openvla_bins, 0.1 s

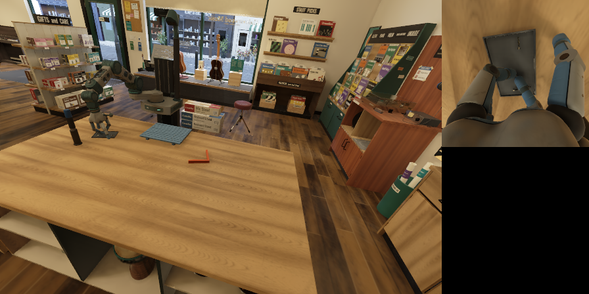R -844 -108 1323, -3 82 57, -70 39 -60, 3, tips 0 -11 156, 97 0 156, 0 11 156, -97 0 156. Base. Camera 695, 10 -85 -51

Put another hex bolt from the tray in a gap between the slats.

130 122 125 128 127 127 0 128 128 128 128 128 128 128 128 128 128 128 128 128 128 128
